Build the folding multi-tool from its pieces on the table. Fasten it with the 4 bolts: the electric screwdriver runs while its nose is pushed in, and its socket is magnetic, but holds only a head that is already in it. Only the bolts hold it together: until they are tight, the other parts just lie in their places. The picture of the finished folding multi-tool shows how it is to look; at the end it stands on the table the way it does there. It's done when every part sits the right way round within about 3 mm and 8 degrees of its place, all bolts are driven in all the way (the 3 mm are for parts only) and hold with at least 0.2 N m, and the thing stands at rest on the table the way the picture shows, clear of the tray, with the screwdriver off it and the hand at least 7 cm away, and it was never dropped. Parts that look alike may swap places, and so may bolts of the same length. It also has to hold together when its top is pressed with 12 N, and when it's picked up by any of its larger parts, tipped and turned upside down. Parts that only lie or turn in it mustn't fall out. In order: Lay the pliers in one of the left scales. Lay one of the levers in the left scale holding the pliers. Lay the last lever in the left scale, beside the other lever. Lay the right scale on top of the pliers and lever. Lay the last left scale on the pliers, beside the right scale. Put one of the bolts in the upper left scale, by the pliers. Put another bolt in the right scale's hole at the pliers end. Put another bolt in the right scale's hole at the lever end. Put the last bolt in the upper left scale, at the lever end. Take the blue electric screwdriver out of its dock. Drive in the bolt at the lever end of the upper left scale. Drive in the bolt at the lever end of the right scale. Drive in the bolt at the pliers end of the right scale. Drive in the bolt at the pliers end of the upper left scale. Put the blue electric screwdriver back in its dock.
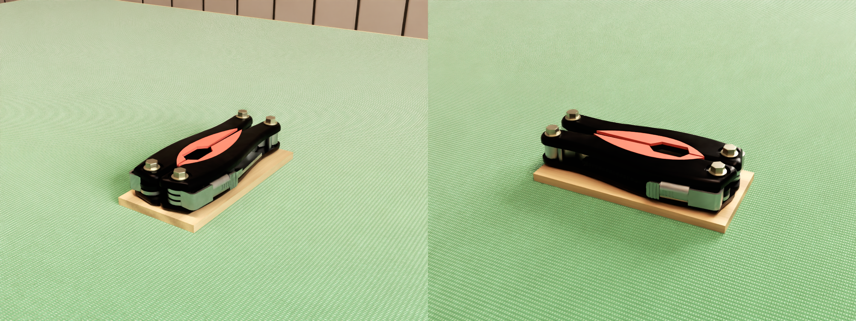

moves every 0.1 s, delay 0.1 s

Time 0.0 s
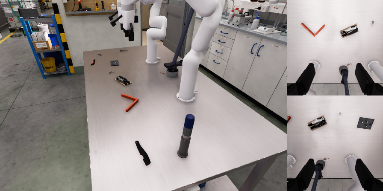C534 R466577573501600500469500595089e522527662 L480574509500600500469500595089e579523473

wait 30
R498501504500503500500
R495503510500506500496
R489506518500511500500
R484508525500516500493
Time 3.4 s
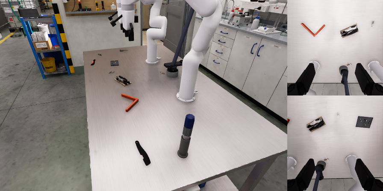C534 R464577576500600500475500597089e523528663 L480574509500600500469500595089e579523473

R479511534500522500500
R478513540500525500496
R478515544500527500500
R479515544500527501497
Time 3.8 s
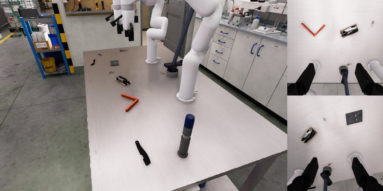C534 R454583594501600499514500599078e530530668 L480574509500600500469500595089e579523473

R479516543500527501500
R479516541500526501497
R481516542500526500500
R482517546500528500496
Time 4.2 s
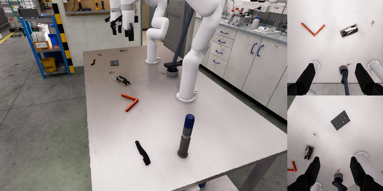C534 R446590609500600499548501588071e534531669 L480574509500600500469500595089e579523473

R486518545500529501500
R490519544500529501497
R491519545500529501500e511501497
R492519544500529500496
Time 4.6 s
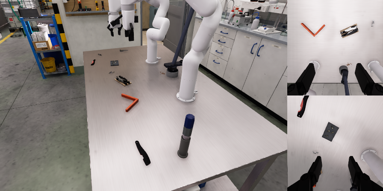C534 R440598630500600499581501558063e540532667 L480574509500600500469500595089e579523473

R492521545500530500500
R492521545500530501496
R493522546500530501500
R494523545500529500497
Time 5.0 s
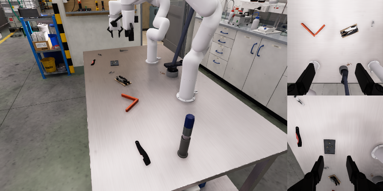C534 R436607649499600498599501517054e542531663 L480574509500600500469500595089e579523473

R495524545500530500500
R496523543500530501496
R498523542500530501500
R499524544500530501497
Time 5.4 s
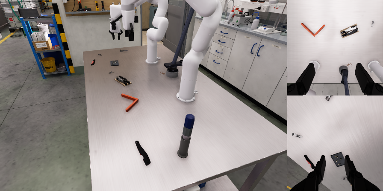C534 R434618671499600498594500465046e536527656 L480574509500600500469500595089e579523473

R501523542500528501500
R504523540500527500500
R506527540500528500500
R508530541500529501500
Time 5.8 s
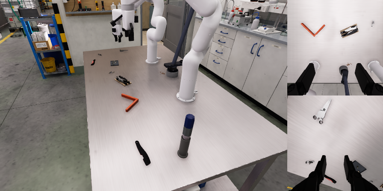C534 R435628687499600498575499433042e528525651 L480574509500600500469500595089e580523473

R510529542500529501500
R511527543500529501503
R509523539501526501500
R509521533501523500500
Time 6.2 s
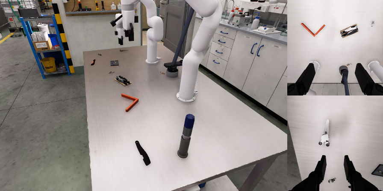C534 R440640706498600498539499408045e506525641 L480574509500600500469500595089e580523473

R504515521501516501494
R502510512500509501500
R500505506500504500500
R499502501500501500500
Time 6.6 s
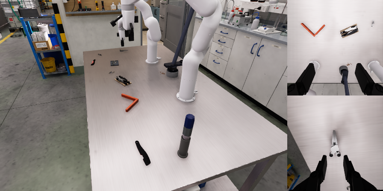C534 R442646715497600499518499402040e492529638 L480574509500600500469500595089e580523473

hold
hold
hold
hold
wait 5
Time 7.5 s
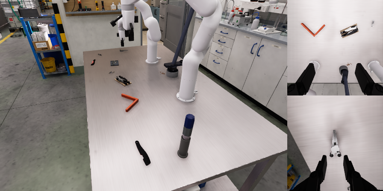C534 R442646714497600499518499402040e491530638 L480574509500600500469500595089e579523473

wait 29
R500500500500505500500
R500500499500511500505
R500501498500518500500e494503492
R500501497500525499503
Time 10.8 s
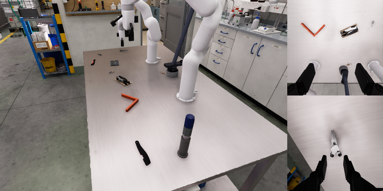C534 R442646714497600499506499400040e491530638 L480574509500600500469500595089e579523473

R499502495499536499500
R499502495499544500500
R499502495499548500503
R499503496499549499504e484511483
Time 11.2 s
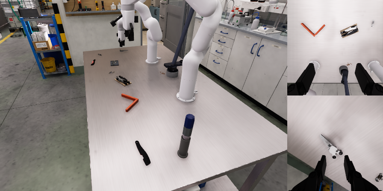C534 R441647712497600499451498413043e487532633 L480574509500600500469500595089e579523473

R498504497500547499500
R496504497500545499505
R496503500500546500500
R494504499499548500500e482517486
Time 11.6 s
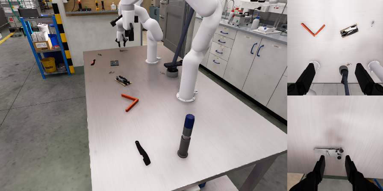C534 R441648711498600500406498466048e480537626 L480574509500600500469500595089e579523473

R494505499499549499500
R494505499500548499503
R493505500500546500500
R493505501500545500500
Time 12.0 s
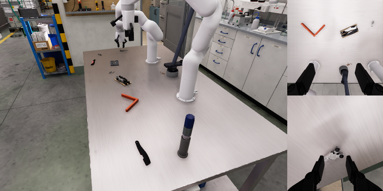C534 R437650711499600500411499545051e471546620 L480574509500600500469500595089e579523473

R494505502500545500500e485519492
R492505502500546500500
R492508502500540500500
R493510503500531500504
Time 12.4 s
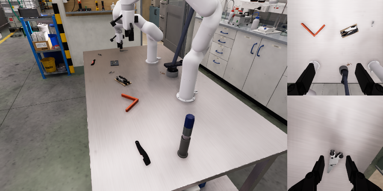C534 R435652711499600500452499587051e466552617 L480574509500600500469500595089e579523473

R496510501500521500500
R499508501500511500500
R499506501500505500500
R499505500500502500496
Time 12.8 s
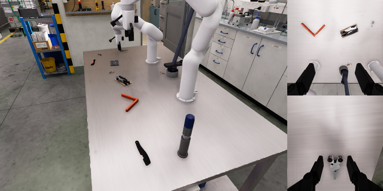C534 R433656712500600500477500597055e463556617 L480574509500600500469500595089e579523473

hold
hold
hold
hold
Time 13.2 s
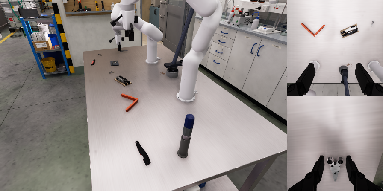C534 R433657712500600500478500598052e463557618 L480574509500600500469500595089e579523473

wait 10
R500501500
R500503501
R500506501
R500506500
R500505499
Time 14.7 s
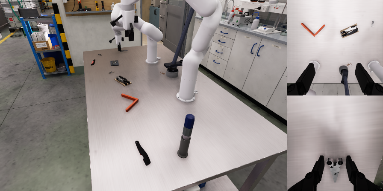C534 R433658712500600500478500598052e462558618 L480574509500600500469500595089e579523473

R500504500
R500503500
hold
R500500500
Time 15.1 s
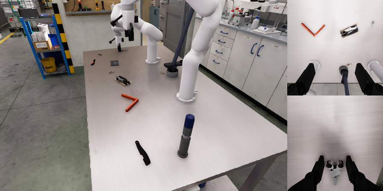C534 R433660712500600500478500598052e462558618 L480574509500600500469500595089e579523473

hold
hold
Re506488509
hold
R500500501500500500460
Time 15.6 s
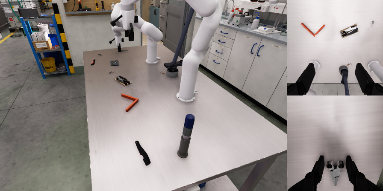C534 R433660712500600500479499598052e463555621 L480574509500600500469500595089e579523473

R499501499500499500460
R500499501500500500460
R500500500500500500500
R500500500500500500460
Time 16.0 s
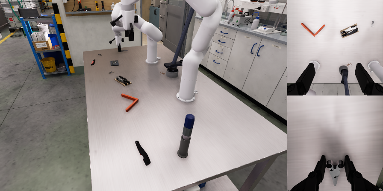C534 R433660712500600500478500598041e463555621 L480574509500600500469500595089e579523473

R500500500500500500490
R500500500500500500490
R500500500500500500490
hold
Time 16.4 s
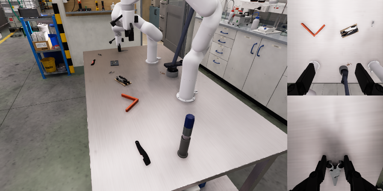C534 R433660712500600500478500598041e463555621 L480574509500600500469500595089e579523473

hold
R500501500
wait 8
Re514476519
hold
R500500500
R498498497
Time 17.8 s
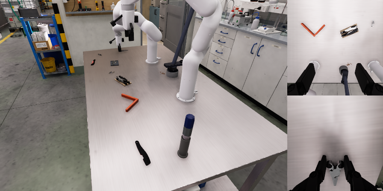C534 R433660712500600500478500598041e467549626 L480574509500600500469500595089e579523473

R499494500
R500487501
R499482500
R500479500
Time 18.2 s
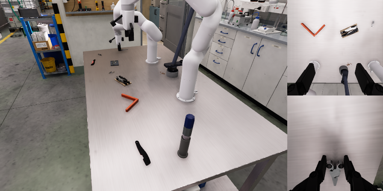C534 R433656712500600500478500598041e469547625 L480574509500600500469500595089e579523473

R500481501
R500486501
R500492499
hold
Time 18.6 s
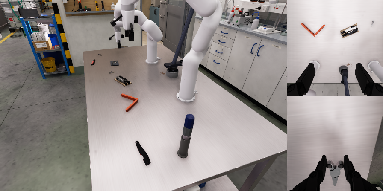C534 R433650712500600500478500598041e471545624 L480574509500600500469500595089e579523473

hold
hold
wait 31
R498499497500499499500 L501502498500498500500
R496499493500498499500 L501506494500496500500
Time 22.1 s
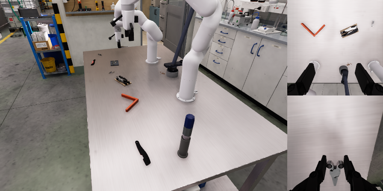C534 R433650712500600500478500598041e471545624 L480574509500600500468500595089e579523473

R491500483499495498500 L502512488500492500500
R488501473498492498500 L503518482500488500500
R483501464498490497500 L504524475500483500500
R484501462498489496500 L506530470500479500500
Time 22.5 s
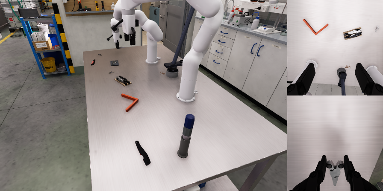C534 R428650703502600498469502595041e473544621 L481580503500600500455500589089e582523472

R483500458497487496500 L506534467500478500500
R481499454497486496500 L507536467500477501500
R482498451498486496500e509500481 L507536466500476501500
R485497449498486496500 L508536464500476500500
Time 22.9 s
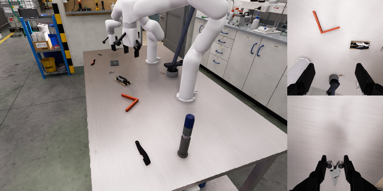C534 R420650684509600496451508587041e476543614 L484595489500600500427500569089e588524470

R487497449498486497500 L508537464500476500500
R488497449498486497500 L506535468500477501500
R489497448498486497500 L506533470500478501500
R490496450498486498500 L505529474500482500500
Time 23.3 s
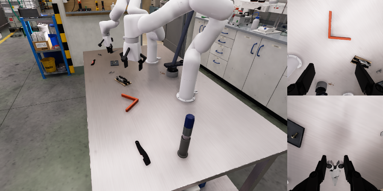C534 R415649661514599496434513574041e482542606 L487611474501600500408500538089e591525471

R493496452499486498500 L504522481499487500500
R496497452499486498500 L503514488499491501500
R498497449499485498500e515498488 L501507494500495501500
R501497453499487499500 L501502498
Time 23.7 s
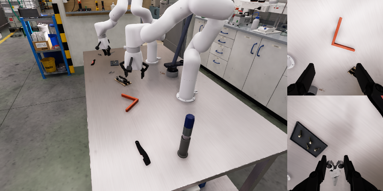C534 R413647640518598497420516558041e488540602 L489619466500600500402500521089e590525472

R503497453499487499500
R505497453499486499500
R507498449499485499500
R509498449500485500500
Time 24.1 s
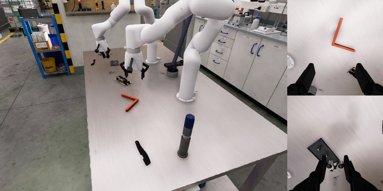C534 R414646619519598500410518540041e495539598 L489619466500600500402500520089e590525472

R510498448500485500500e518498491
R512499449499486500500
R513499449499486501500
R513499452499486501500
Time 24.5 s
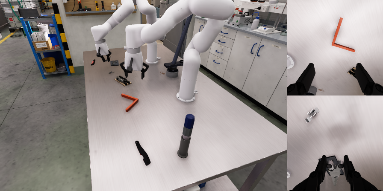C534 R420645594518598504403517517041e504537595 L489619466500600500402500520089e590525472

R515501452499485501500
R517501454499486502500
R519500455499486502500e516499496
R521499458499487502500
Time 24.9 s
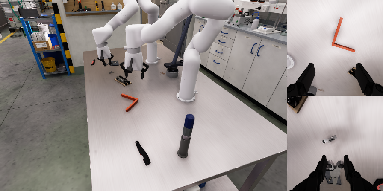C534 R426645575515599506401515497041e509537594 L489619466500600500402500520089e590525472

R523499459499488502500
R526499455498487502500
R529501454498486502500
R530500456498486502500e516501497
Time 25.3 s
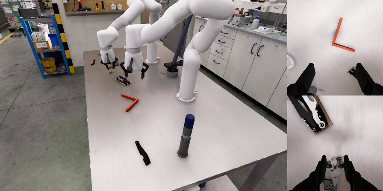C534 R437645556511599506403512477041e515536593 L489619466500600500402500520089e590525472

R530500459498486502500
R530500461498486503500
R533499464497486503500
R538500465497486503500
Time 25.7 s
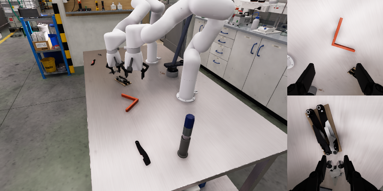C534 R450645539506600505410507457041e521536593 L489619466500600500402500520089e590525472

R538502468498487503500
R539502468497487503500
R533504474498489503500
R524507482498492502500
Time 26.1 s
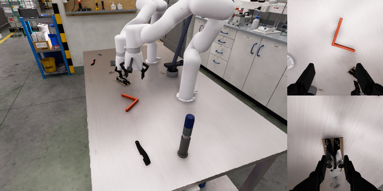C534 R467646525501600501420501440041e527535594 L489619466500600500402500520089e590525472

R515509489499494501500
R508509493
R504508496
R501506499
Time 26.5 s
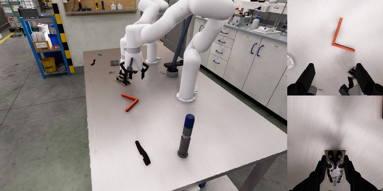C534 R473650520499600500425500434041e530537593 L489619466500600500402500520089e590525472

R499502500499500500500
hold
hold
R500500500
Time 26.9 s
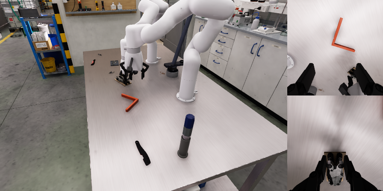C534 R473651520499600499425499434041e530537592 L489619466500600500402500520089e590525472

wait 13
R500501500
R501503500
R501505500
R500505499
R500503500
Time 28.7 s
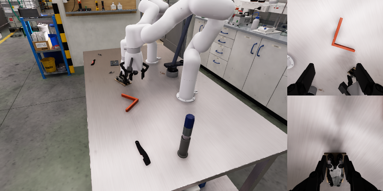C534 R473652520499600500425499434041e530538591 L489619466500600500402500520089e590525472

hold
R501500500
hold
hold
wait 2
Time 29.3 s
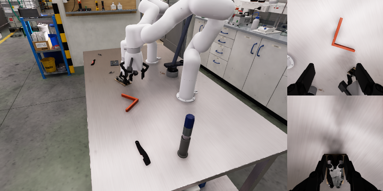C534 R473653520499600500425499434041e530538591 L489619466500600500402500520089e590525472

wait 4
R500500500
R500501500
R500502500
R500502501
R499502501
R499502501
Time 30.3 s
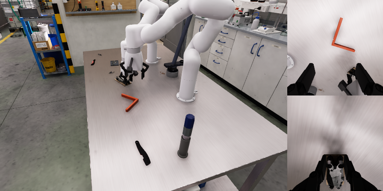C534 R473654520499600499425499434041e530538590 L489619466500600500402500520089e590525472

hold
R499501500
R499502500
R500502500
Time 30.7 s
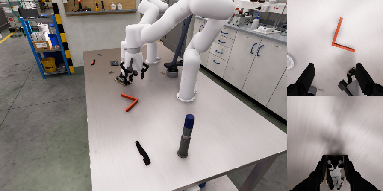C534 R473655520499600500425499434041e530538590 L489619466500600500402500520089e590525472

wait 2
R500500501
hold
R500501501
R499502500501500500500
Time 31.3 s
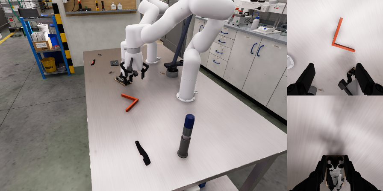C534 R473655520499600499425499434041e530539590 L489619466500600500402500520089e590525472

R499503500
hold
R500501500
hold
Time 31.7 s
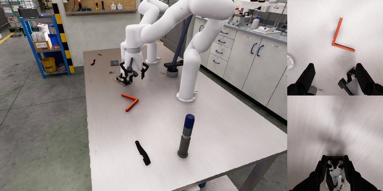C534 R473656520499600500425499434041e530539589 L489619466500600500402500520089e590525472

R501501500
R500501501
R500502501
R500502501
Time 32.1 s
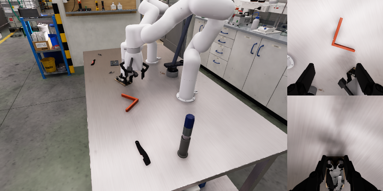C534 R473656520499600500425499434041e530539589 L489619466500600500402500520089e590525472

R499502501
R499502500
hold
R500501500
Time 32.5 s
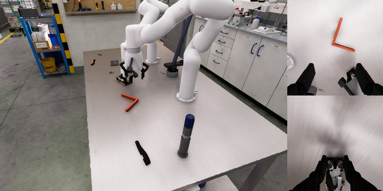C534 R473657520499600500425500434041e530540589 L489619466500600500402500520089e590525472

hold
hold
R500501501
hold
hold
R499502501
hold
R500501500
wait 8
R500500500500500500515
R499500499500500500506
hold
hold
hold
hold
hold
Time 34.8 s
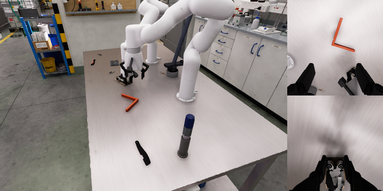C534 R473657520499600500425499434045e530540588 L489619466500600500402500520089e590525472

hold
hold
R501498500
R501497500
